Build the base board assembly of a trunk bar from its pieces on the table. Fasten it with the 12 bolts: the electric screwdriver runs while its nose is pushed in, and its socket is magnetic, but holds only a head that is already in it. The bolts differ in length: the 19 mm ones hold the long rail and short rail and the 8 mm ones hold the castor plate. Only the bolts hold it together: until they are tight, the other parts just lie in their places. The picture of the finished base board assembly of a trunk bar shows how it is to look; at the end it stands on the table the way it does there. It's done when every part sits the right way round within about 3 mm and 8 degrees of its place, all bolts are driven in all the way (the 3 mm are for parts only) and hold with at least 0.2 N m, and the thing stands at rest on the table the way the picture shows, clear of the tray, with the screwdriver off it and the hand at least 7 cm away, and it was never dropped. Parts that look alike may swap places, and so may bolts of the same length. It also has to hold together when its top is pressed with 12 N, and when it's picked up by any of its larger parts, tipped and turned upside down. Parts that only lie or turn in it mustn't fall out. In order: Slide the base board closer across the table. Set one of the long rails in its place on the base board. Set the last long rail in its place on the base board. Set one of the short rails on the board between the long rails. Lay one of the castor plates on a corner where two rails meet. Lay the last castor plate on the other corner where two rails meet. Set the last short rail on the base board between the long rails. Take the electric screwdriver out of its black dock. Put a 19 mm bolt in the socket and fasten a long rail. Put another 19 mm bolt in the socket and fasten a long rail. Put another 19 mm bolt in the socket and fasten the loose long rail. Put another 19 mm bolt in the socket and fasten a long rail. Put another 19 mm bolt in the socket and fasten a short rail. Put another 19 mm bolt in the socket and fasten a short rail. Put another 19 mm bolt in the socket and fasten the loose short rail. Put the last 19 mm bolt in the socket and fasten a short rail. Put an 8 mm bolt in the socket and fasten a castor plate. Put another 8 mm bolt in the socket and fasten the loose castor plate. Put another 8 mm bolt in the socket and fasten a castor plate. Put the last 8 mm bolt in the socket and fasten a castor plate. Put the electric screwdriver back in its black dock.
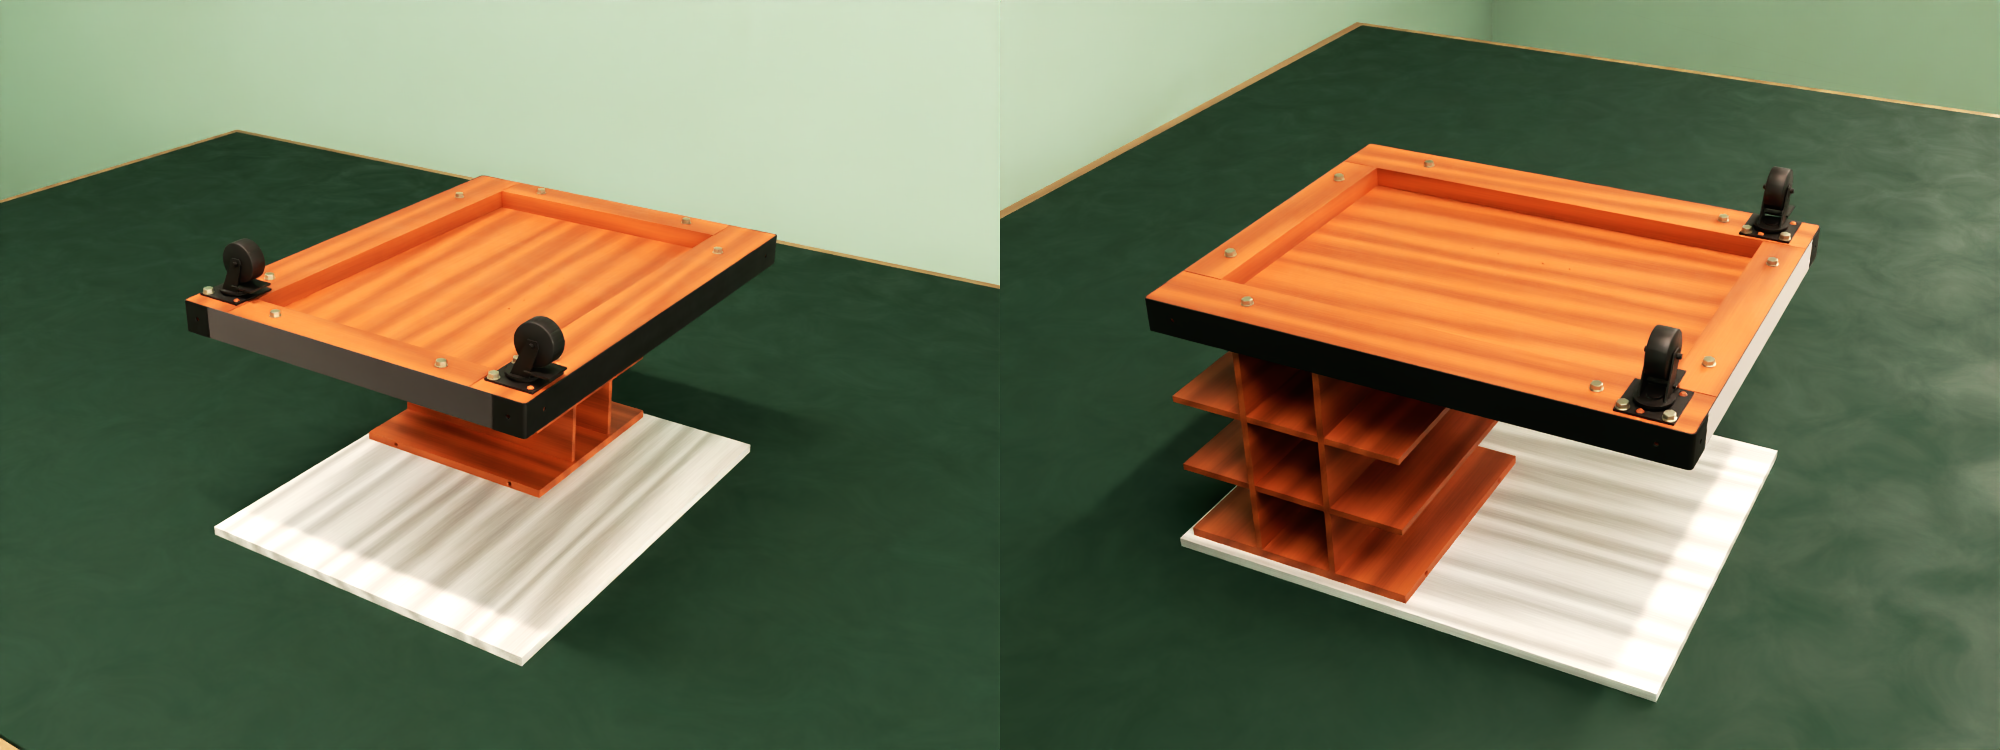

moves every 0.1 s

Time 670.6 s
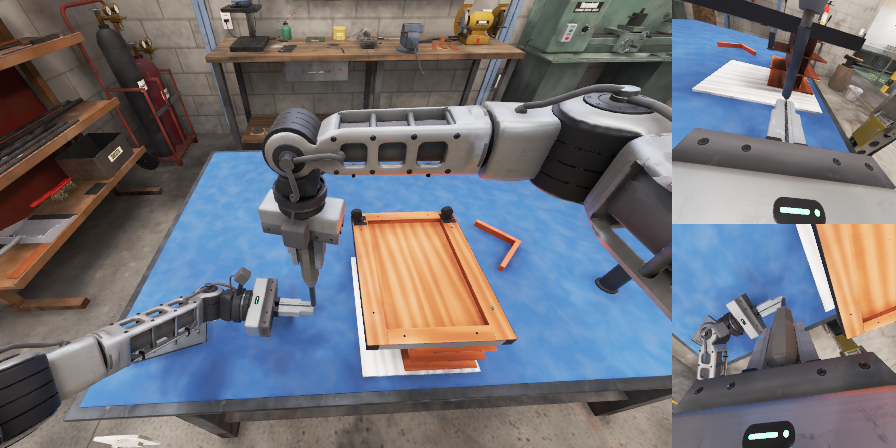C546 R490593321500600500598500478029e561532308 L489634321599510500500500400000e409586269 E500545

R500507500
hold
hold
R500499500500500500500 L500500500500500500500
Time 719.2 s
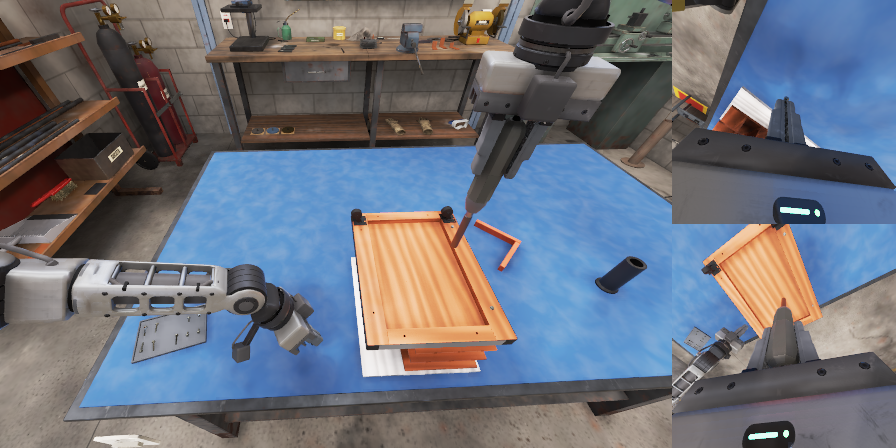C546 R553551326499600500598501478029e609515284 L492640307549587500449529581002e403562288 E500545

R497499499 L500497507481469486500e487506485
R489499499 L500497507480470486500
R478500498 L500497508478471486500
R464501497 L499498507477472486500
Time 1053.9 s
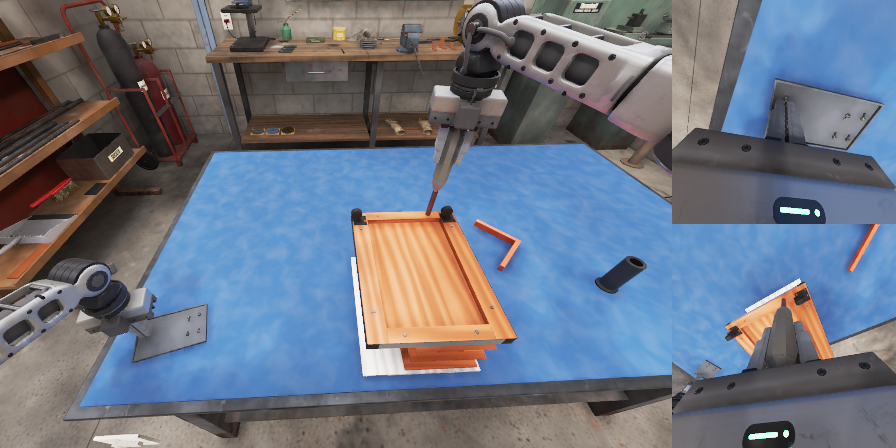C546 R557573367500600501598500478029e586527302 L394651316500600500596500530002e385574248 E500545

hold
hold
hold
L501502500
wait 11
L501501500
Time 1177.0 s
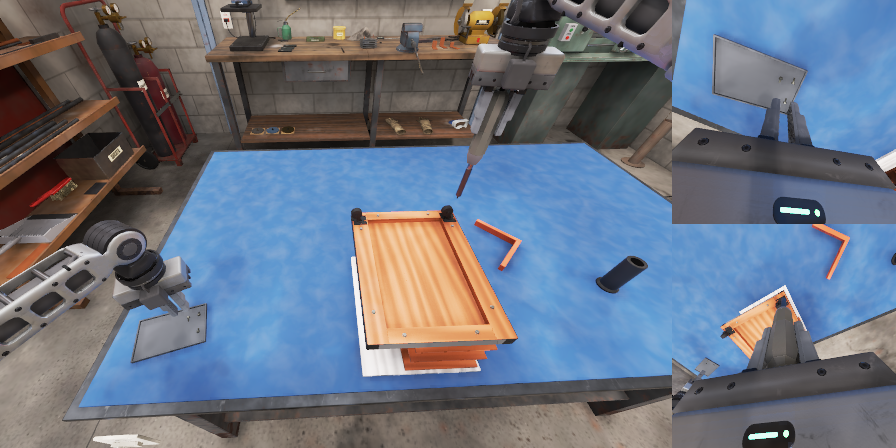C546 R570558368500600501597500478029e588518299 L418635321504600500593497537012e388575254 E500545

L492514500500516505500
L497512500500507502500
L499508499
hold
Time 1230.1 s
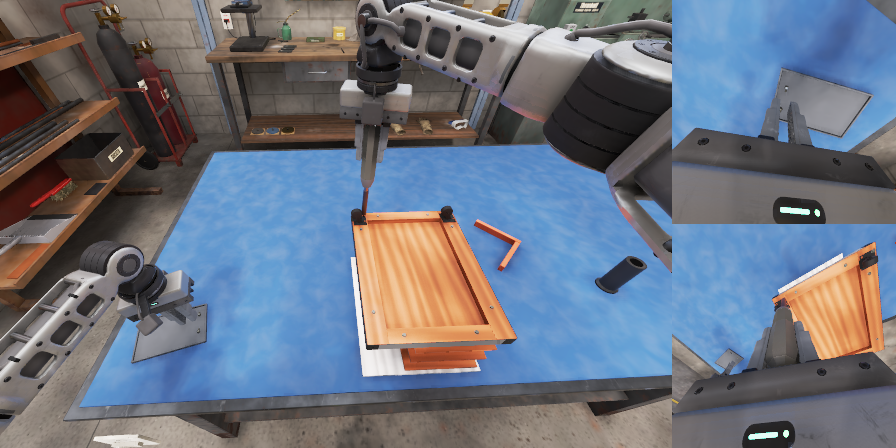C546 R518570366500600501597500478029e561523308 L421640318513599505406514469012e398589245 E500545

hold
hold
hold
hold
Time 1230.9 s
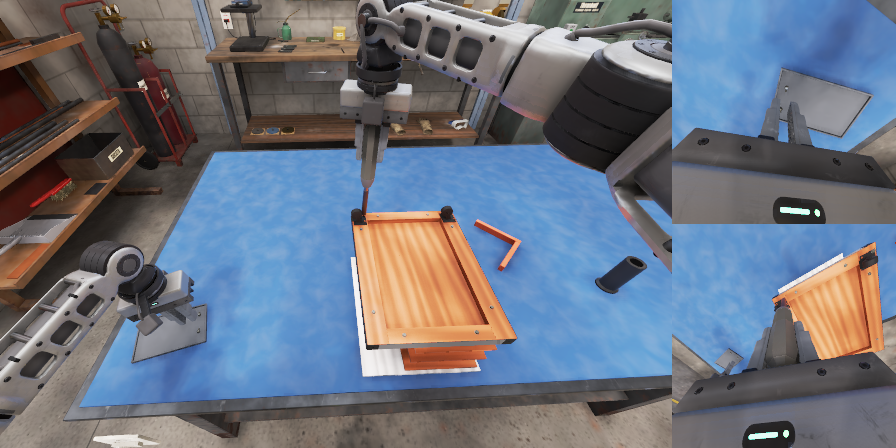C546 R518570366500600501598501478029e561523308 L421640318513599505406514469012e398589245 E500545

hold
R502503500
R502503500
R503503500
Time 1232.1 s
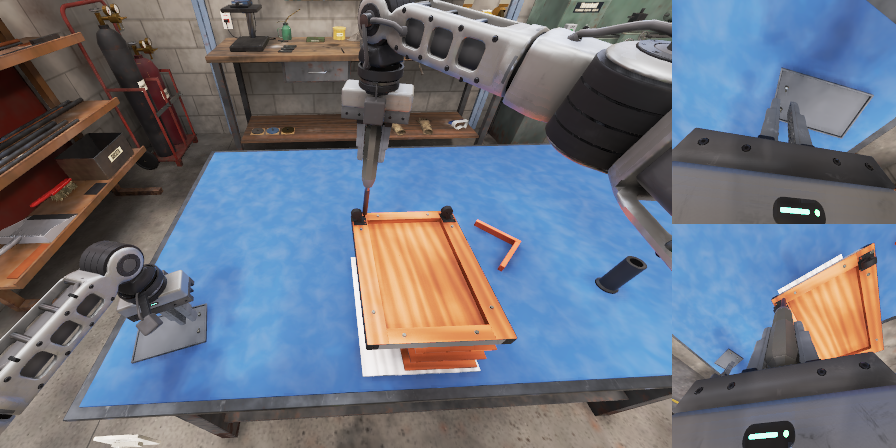C546 R518570366500600501597500478029e562523308 L421639318513599505406514469012e398589245 E500545

R499503501
hold
hold
hold
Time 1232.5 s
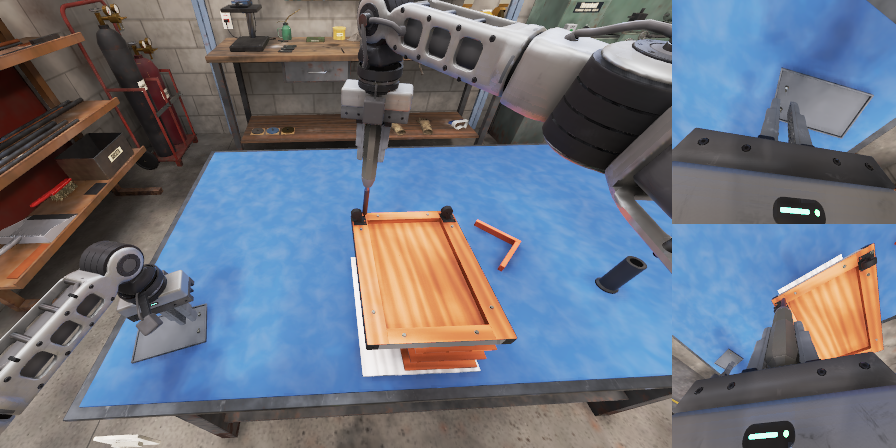C546 R518570366500600501597500478029e561523308 L421639318513599505406514469012e398589245 E500545

hold
hold
hold
R499503499
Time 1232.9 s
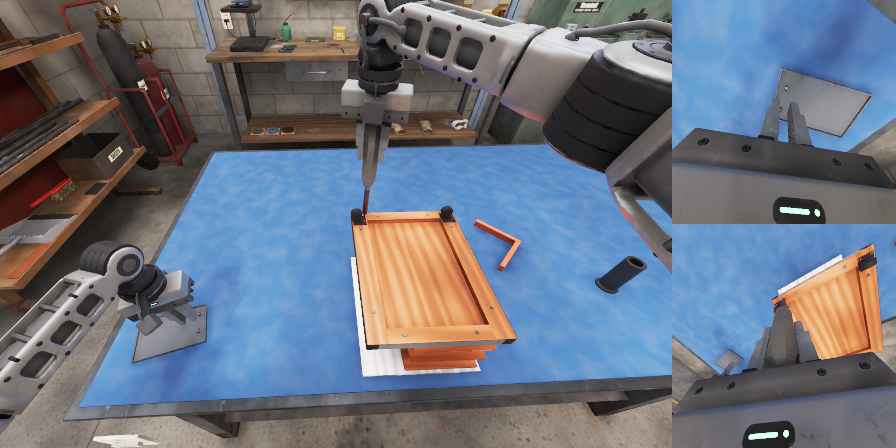C546 R518570366500600501597500478029e561523308 L421639318513599505406514469012e398589245 E500545

R499504499
hold
hold
R499503500
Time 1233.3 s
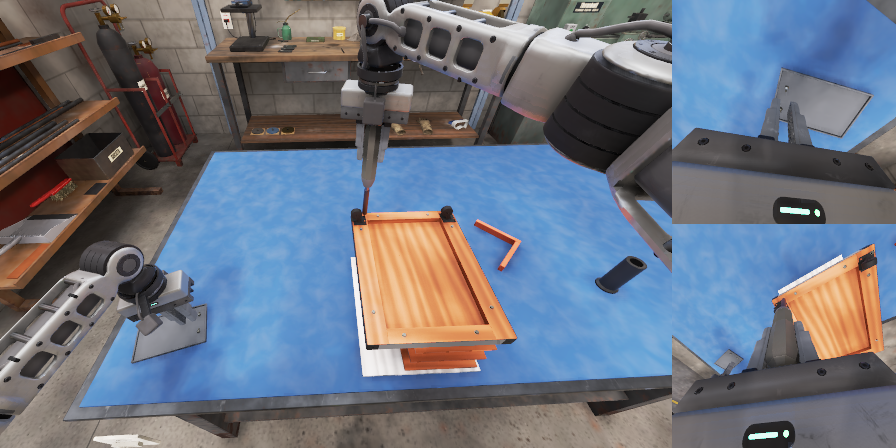C546 R518570366500600502597500478029e561523308 L421639318513599505406514469012e398589245 E500545

R500503501
R500503500
hold
hold
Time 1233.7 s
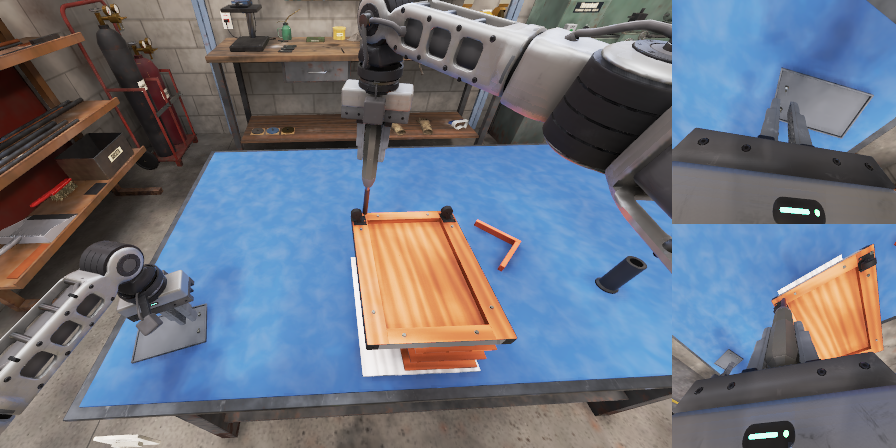C546 R518570366500600501597501478029e561523308 L421639318513599505406514469012e398589245 E500545

hold
hold
hold
R500503499
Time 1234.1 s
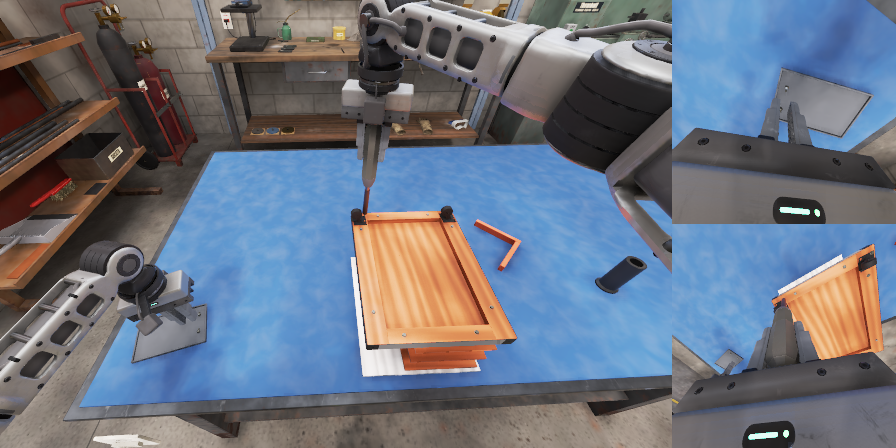C546 R519570366500600501597500478029e561523308 L421639318513599505406514469012e398589245 E500545

hold
R500503498
R499503498
R498503499
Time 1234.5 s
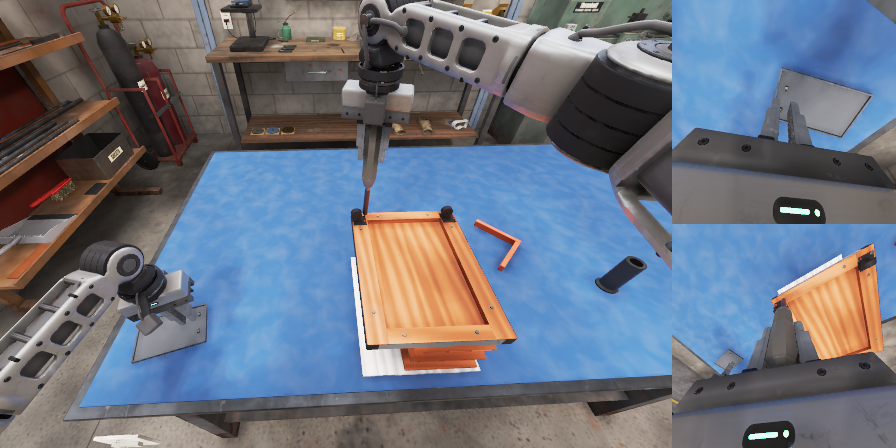C546 R519570366500600502597500478029e562523307 L421639318513599505406514469012e398589245 E500545

R497503499
R497503500
hold
R499503502
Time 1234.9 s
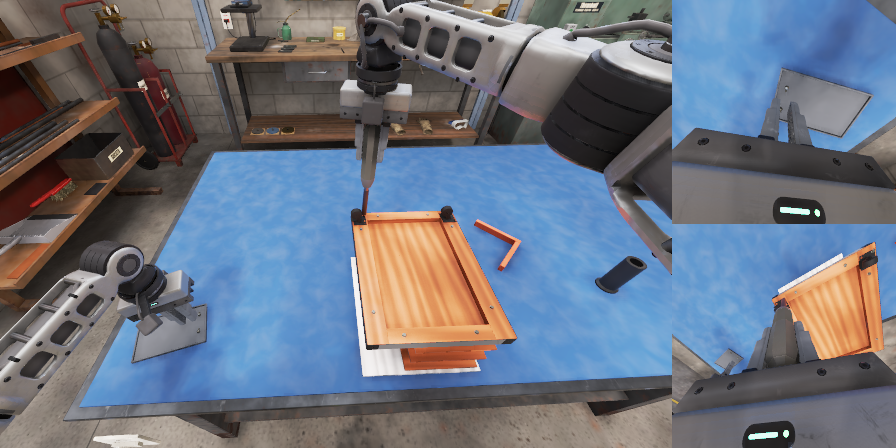C546 R518570366500600501597500478029e560523308 L421639318513599505406514469012e398589245 E500545

R500503502
R500503503
R501503503
R501502502
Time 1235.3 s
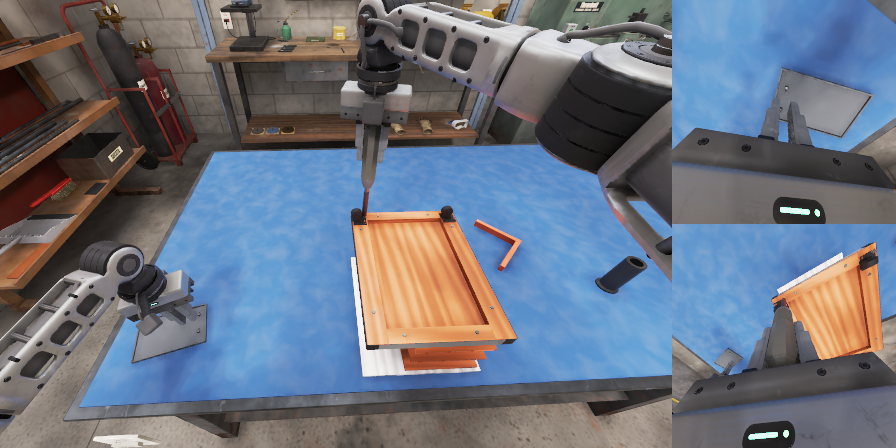C546 R518571366500600499597500478029e559523308 L421639318513599505406514469012e398589245 E500545

R500501500
R500501500500500500500
R500502500498500500500
R500502500498500501500
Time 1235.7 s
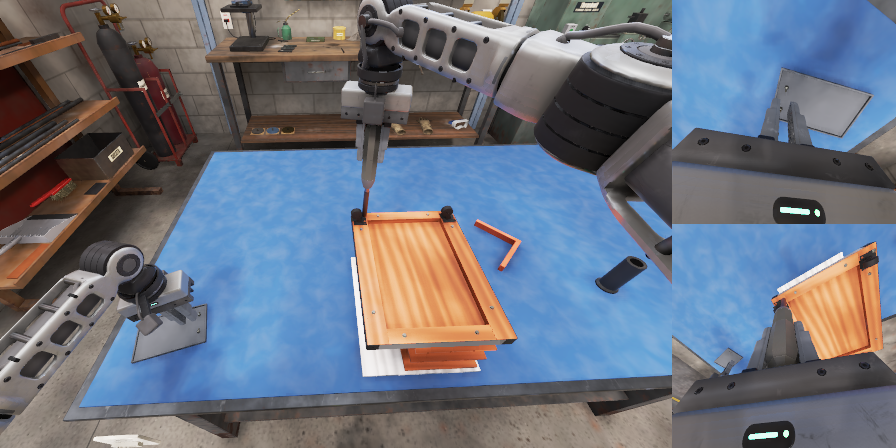C546 R518571366500600499597500478029e559523308 L421639318513599505406514469012e398589245 E500545

R499503499498500501500
R499503498
R499504498498499501500
hold
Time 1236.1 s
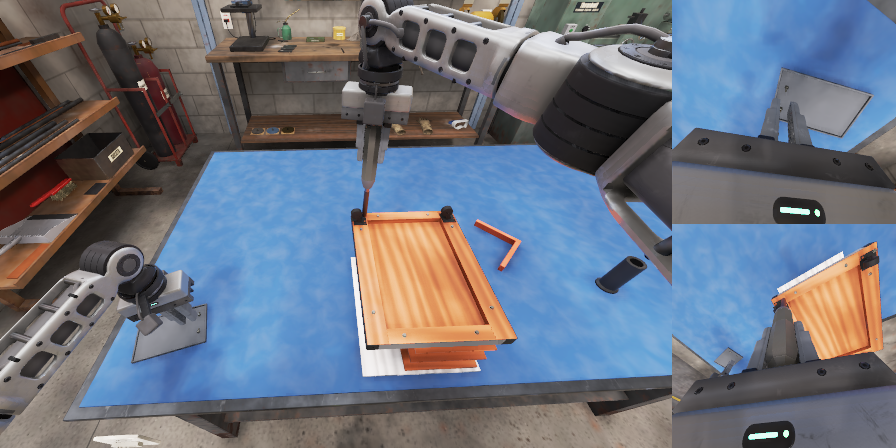C546 R518571366499600499598500478029e559524308 L421640318513599505406514469012e398589245 E500545

R499503498499500501500
hold
R499503500
R499503500500500501500
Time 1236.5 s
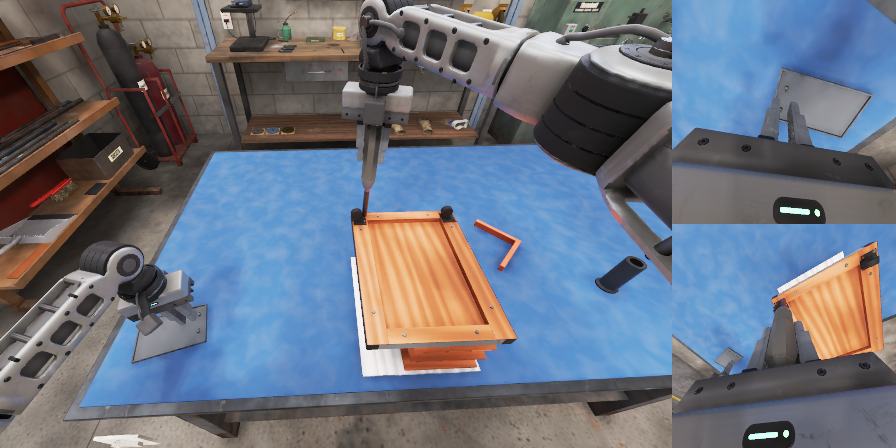C546 R518571366499600499597501478029e559524308 L421639318513599505406514469012e398589245 E500545

R499503499
R498503499
hold
R499503501
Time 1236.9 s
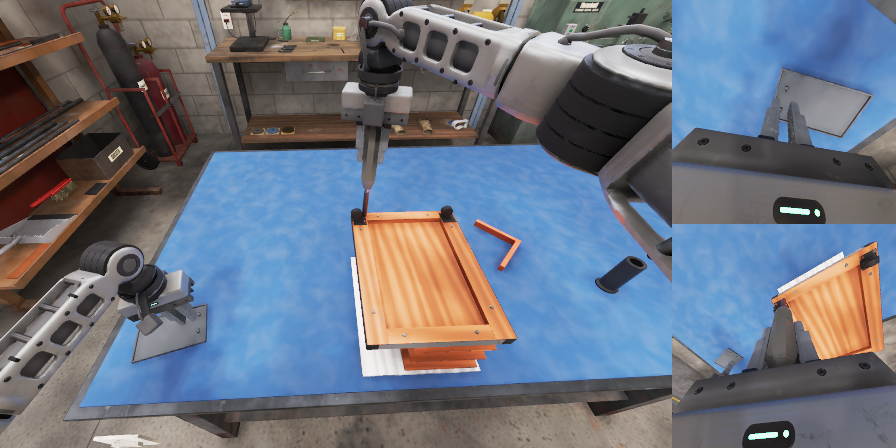C546 R518571366499600499597500478029e560524308 L421639318513599505406514469012e398589245 E500545

R500502501
R500503500
R500503499
R499503499
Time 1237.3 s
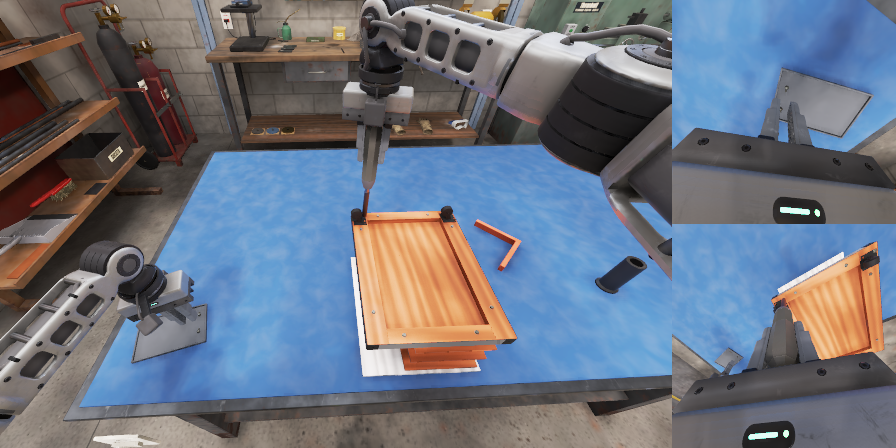C546 R519571366499600499597501478029e560524308 L421639318513599505406514469012e398589245 E500545

R498503499
R497503499
R497502500
R497502501
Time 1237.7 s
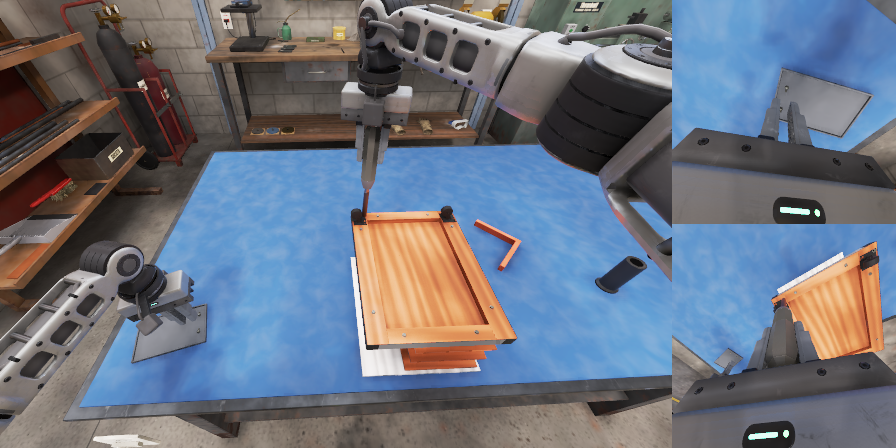C546 R518571366500600499597500478029e560524308 L421639318513599505406514469012e398589245 E500545

R497503501
R498503501
R498503502
hold
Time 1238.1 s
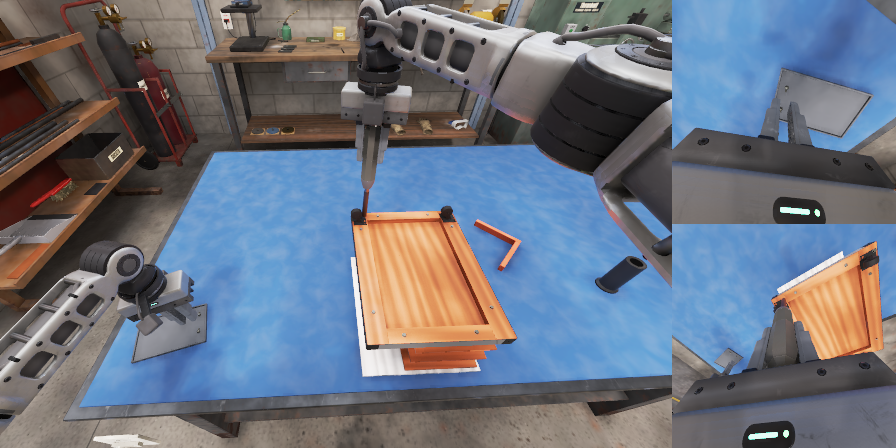C546 R518571367500600498597500477029e558524308 L421639318513599505406514469012e398589245 E500545

R499503502
hold
R500502501
R501503501
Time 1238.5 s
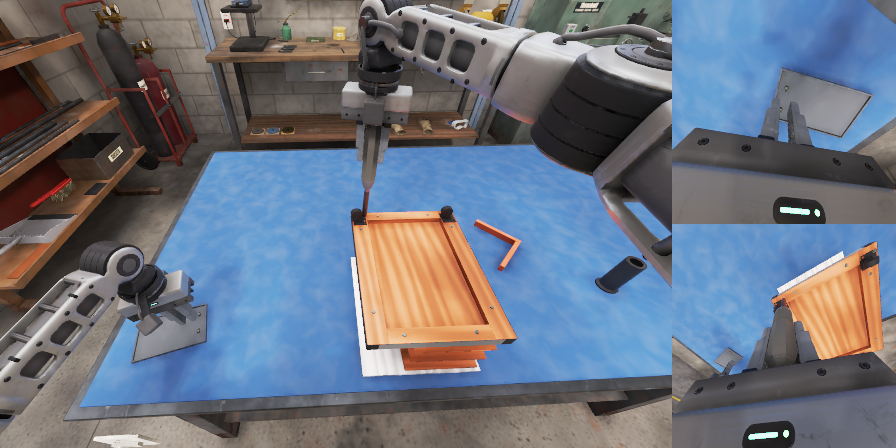C546 R519571367499600498597500478029e558524308 L421639318513599505406514469012e398589245 E500545

R501503501
R501503500
hold
R500502499
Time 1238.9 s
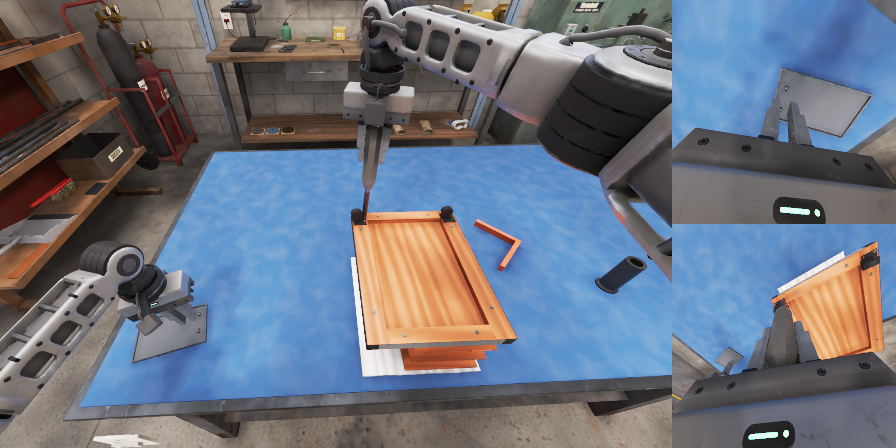C546 R519571366498600499597501478029e560524308 L421639318513599505406514469012e398589245 E500545

R500503499
R500503498
hold
R499503498
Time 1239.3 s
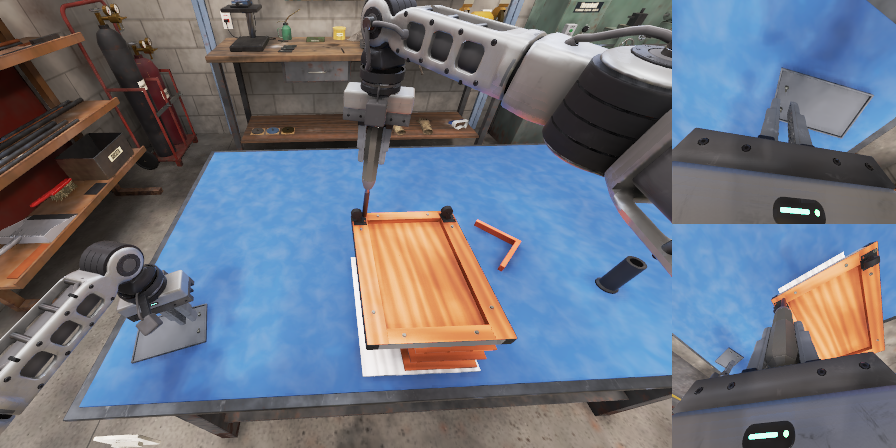C546 R519571366498600500597502478029e561524308 L421639318513599505406514469012e398589245 E500545

R498503498
hold
R497502499
R497503499
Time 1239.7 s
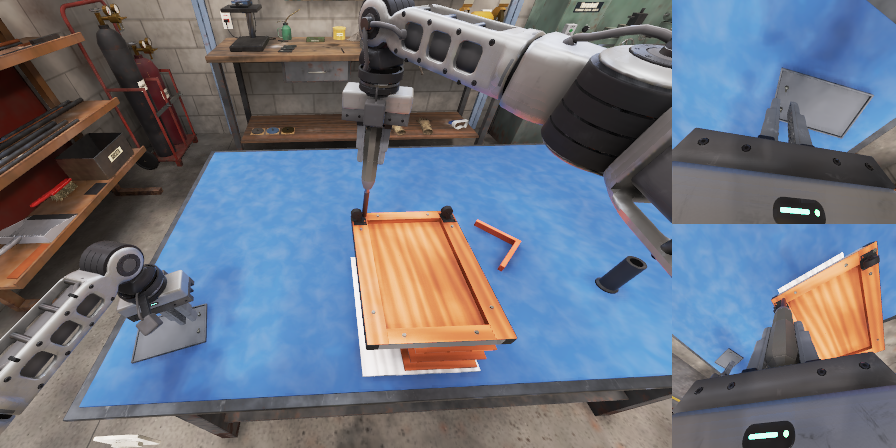C546 R518571366499600500597501477029e561524308 L421639318513599505406514469012e398589245 E500545

R496503499
R496503499
R496503500
hold
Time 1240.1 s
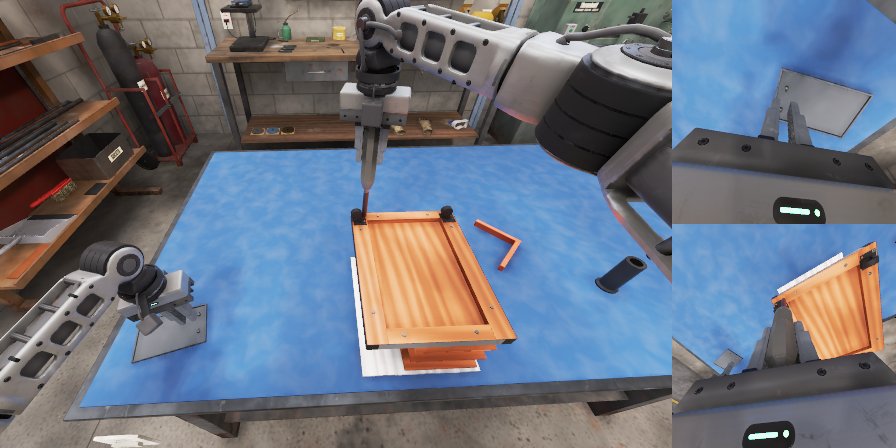C546 R518571366500600500597500477029e559524308 L421639318513599505406514469012e398589245 E500545

R497502501
R497503501499499502500
R496503502
R497503502
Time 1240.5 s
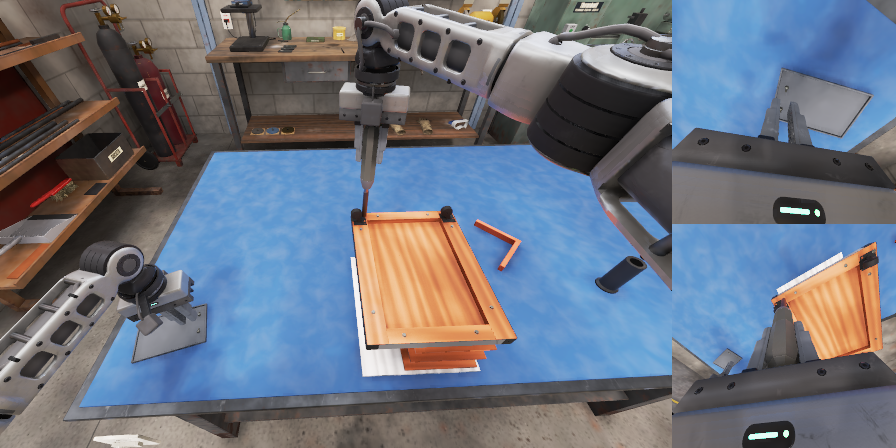C546 R518571367501600498598499478029e557524308 L421639318513599505406514469012e398589245 E500545

hold
hold
R498502500
R498503500
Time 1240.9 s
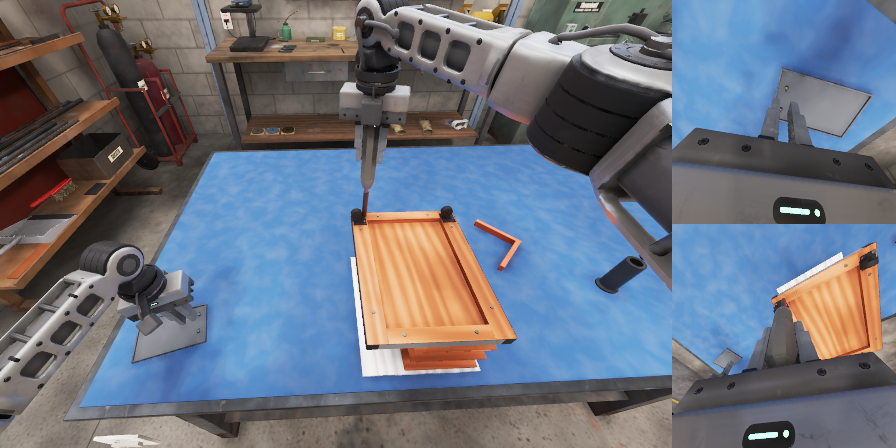C546 R518571367501600498598499478029e557524308 L421639318513599505406514469012e398589245 E500545

hold
hold
R499502501
R499502502
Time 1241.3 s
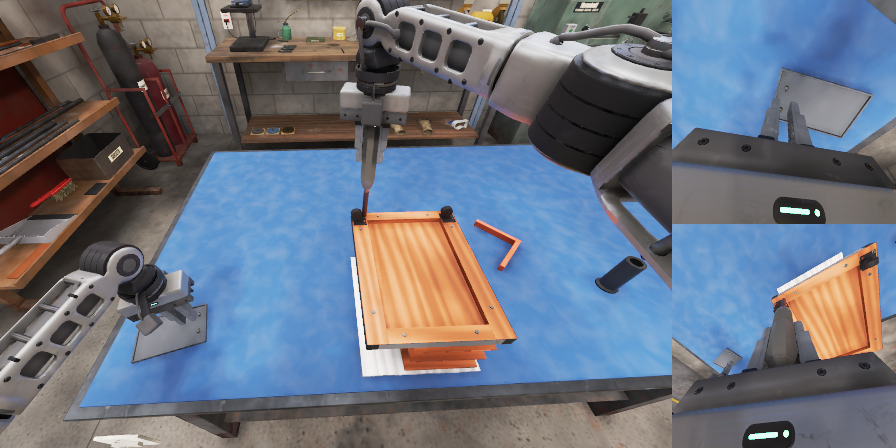C546 R518571366500600499598499478029e558524308 L421639318513599505406514469012e398589245 E500545

R500503503
hold
R500503502
hold
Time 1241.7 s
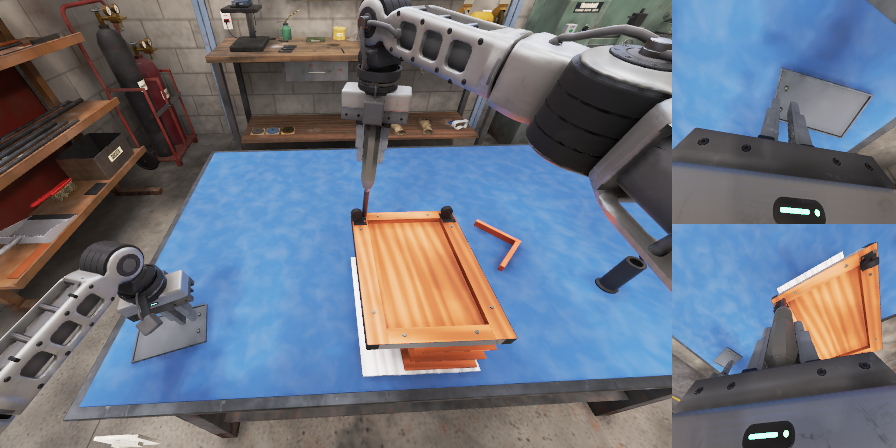C546 R518571367500600498598500478029e557524308 L421639318513599505406514469012e398589245 E500545

hold
hold
R499502501
hold
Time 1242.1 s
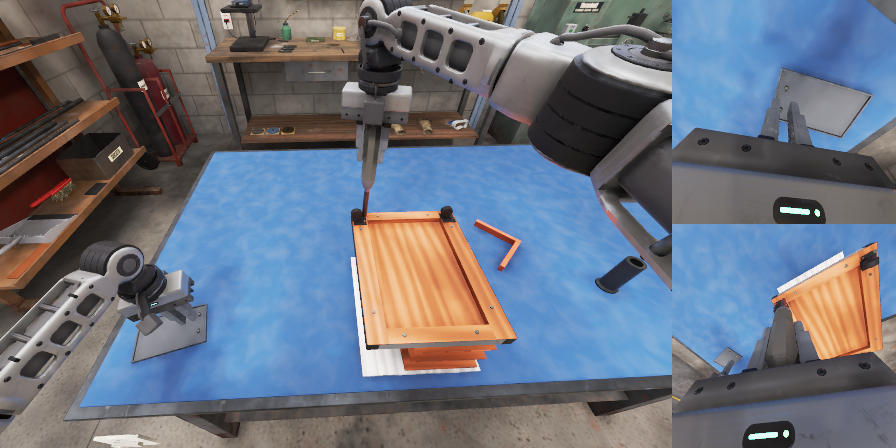C546 R518571367499600498598500478029e558524308 L421639318513599505406514469012e398589245 E500545

R500503502
R501503502
R502503501
hold
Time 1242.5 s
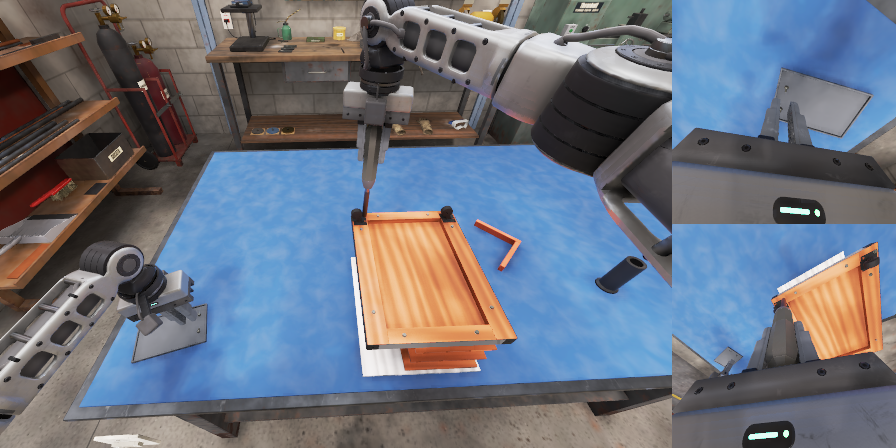C546 R519571367498600498598501478029e559524308 L421639318513599505406514469012e398589245 E500545

R502503501
R502503501
R502503500
R502503499
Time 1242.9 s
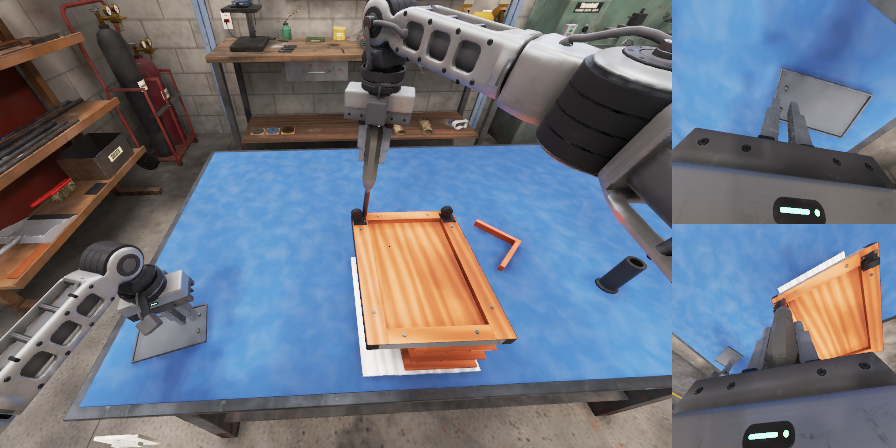C546 R519571366498600499598502478029e560524308 L421639318513599505406514469012e398589245 E500545

hold
R502503499
R501503498
R501503498
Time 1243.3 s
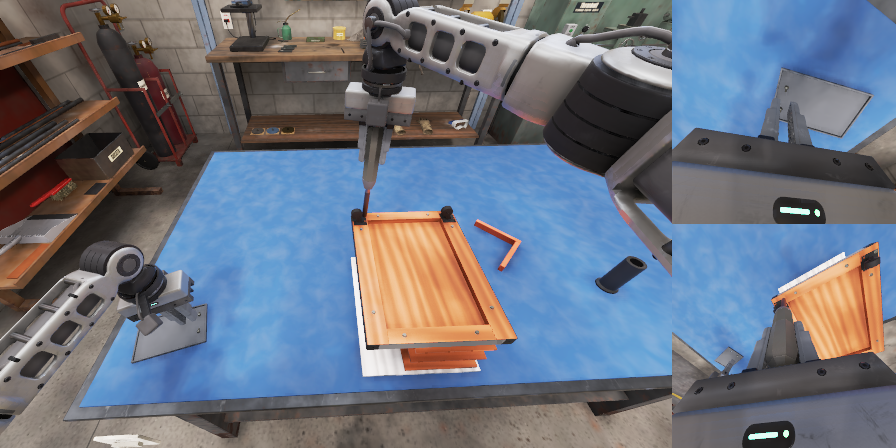C546 R519571366498600500598502478029e562524308 L421639318513599505406514469012e398589245 E500545

R501503498
R500503497
hold
R500503497
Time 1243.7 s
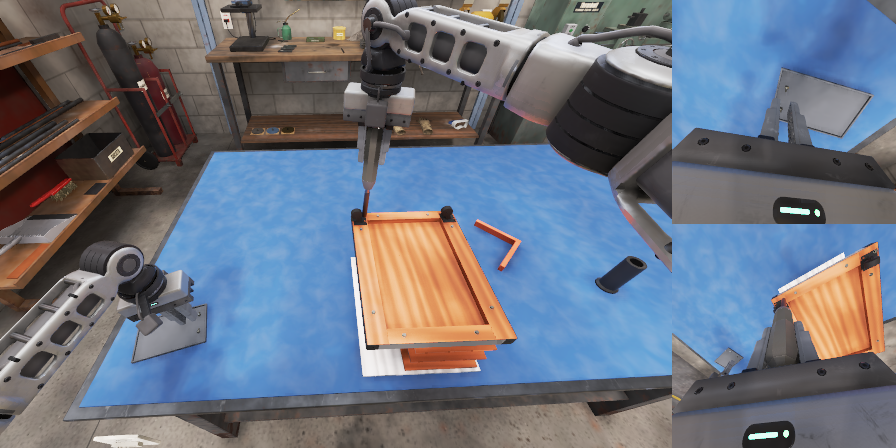C546 R519571366498600500598502478029e562524307 L421639318513599505406514469012e398589245 E500545

R499503497
hold
R498503498
R497503497
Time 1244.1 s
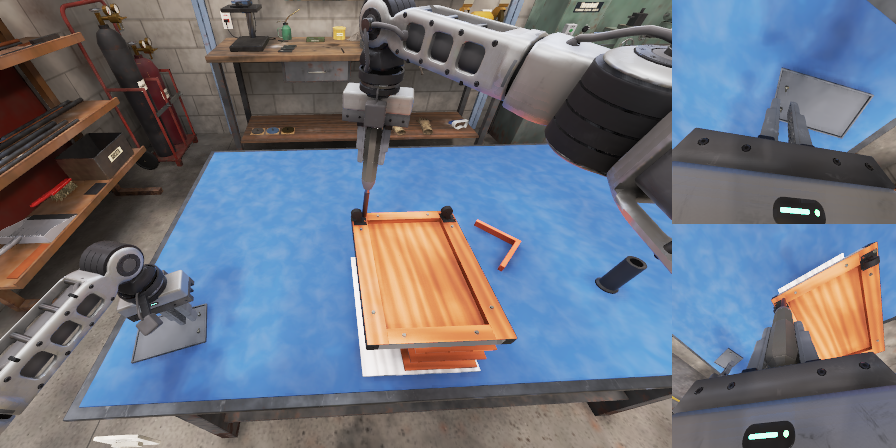C546 R519571366499600501598501478029e562524308 L421639318513599505406514469012e398589245 E500545

R497503497
R497503498
R497503498
R496503498
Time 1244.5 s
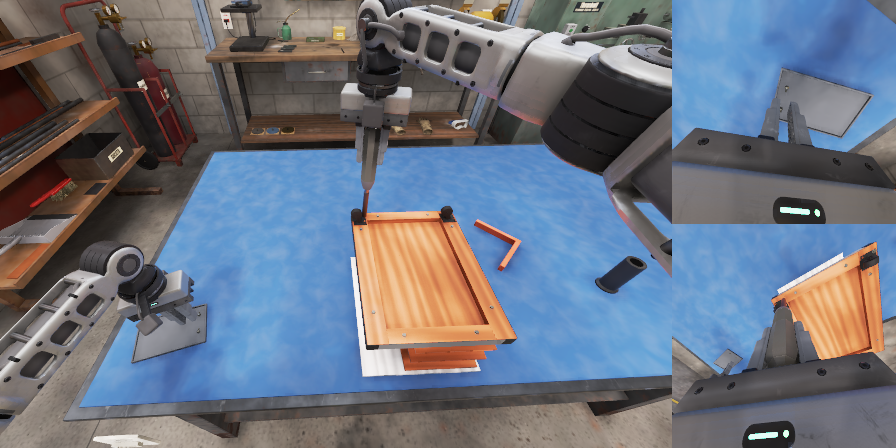C546 R518571366500600501598500478029e561524308 L421639318513599505406514469012e398589245 E500545

R496503499
R496503499
R495503500
hold
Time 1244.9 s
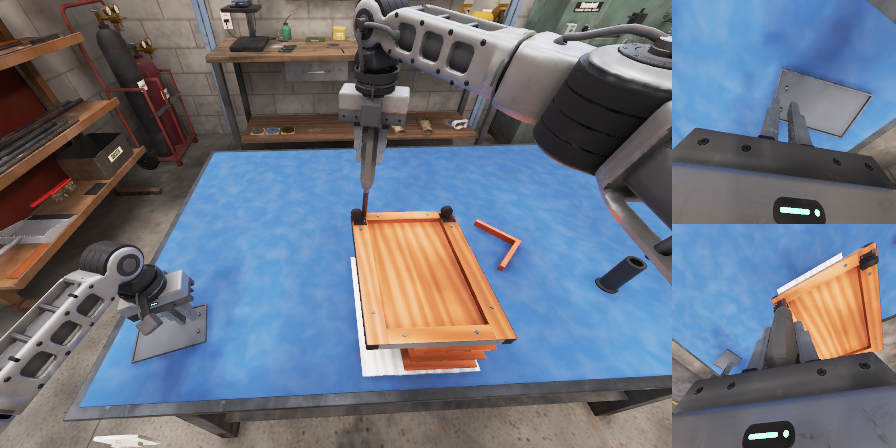C546 R518571366501600500598499478029e559524308 L421639318513599505406514469012e398589245 E500545

R496502500
R497503501
R496503501
R496503501
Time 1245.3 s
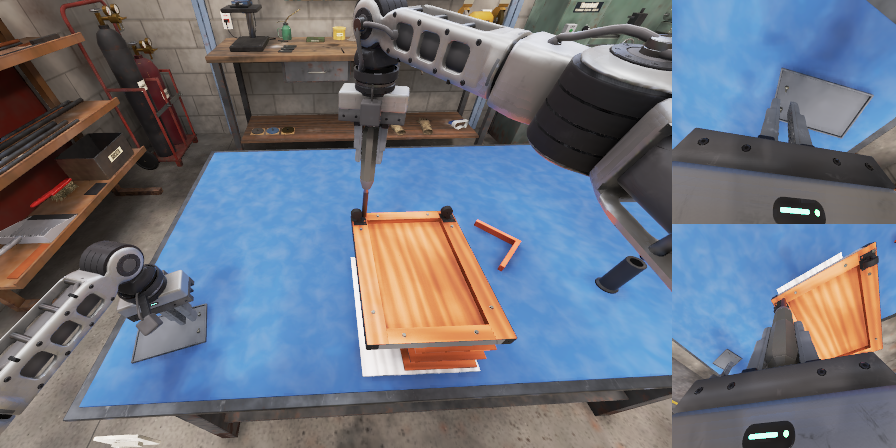C546 R518571366501600499598498478029e557524308 L421639318513599505406514469012e398589245 E500545

R496502502
R497502500
R498503500
hold
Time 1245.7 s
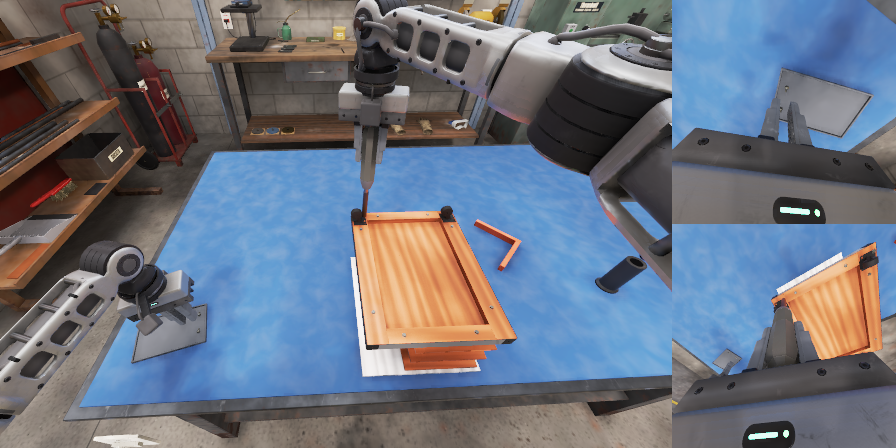C546 R518571366501600499598499478029e557524308 L421639318513599505406514469012e398589245 E500545

R498502500
hold
R497503501
R498503502
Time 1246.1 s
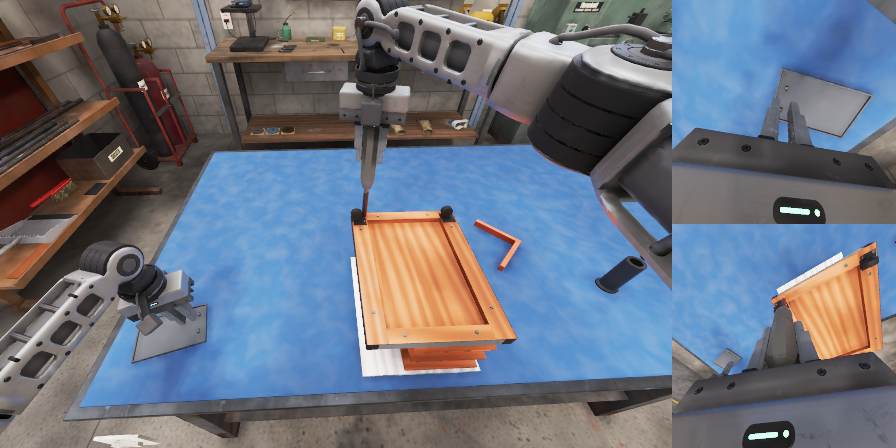C546 R518571367501600499598499478029e557524308 L421639318513599505406514469012e398589245 E500545

R498503503
R498503503
R498503503
R499503504
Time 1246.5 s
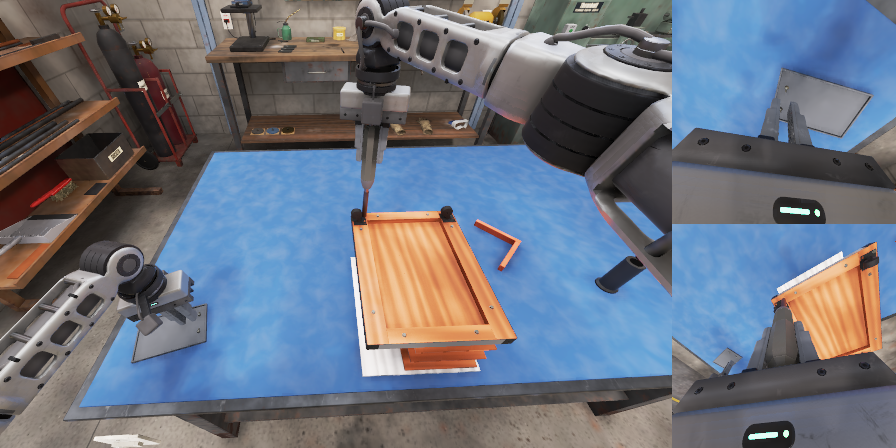C546 R518571367500600498598499478029e556524308 L421639318513599505406514469012e398589245 E500545

hold
R500502503
R500503503
R501503503
